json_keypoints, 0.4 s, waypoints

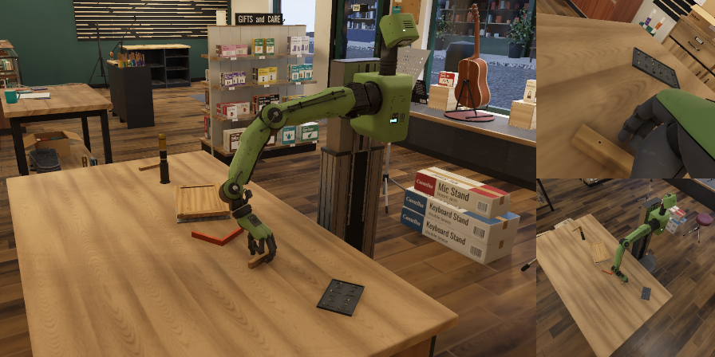R 246 -641 23, -1 3 -100, 92 39 0, 48, tips 15 15 125, 24 79 126, 6 78 126, -10 40 66. Base. Camera 1382 -1263 750, -82 46 -34, 49 87 1
{"arm": {"points": [246.8, -644.5, 143.2, 214.3, -654.6, 23.1, 277.0, -628.0, 23.3], "thumb": [15.2, 15.0, 124.5], "index": [23.8, 78.7, 125.9], "middle": [6.0, 77.7, 126.0], "ring": [-10.2, 40.3, 66.3]}, "base": [0.0, 0.0, 0.000]}

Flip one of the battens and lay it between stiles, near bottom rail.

{"arm": {"points": [248.2, -641.9, 140.2, 221.5, -649.2, 20.2, 272.7, -628.0, 20.3], "thumb": [15.2, 19.5, 123.6], "index": [23.7, 71.1, 124.9], "middle": [5.9, 71.1, 125.0], "ring": [-10.2, 39.7, 65.7]}, "base": [0.1, 0.0, 0.000]}
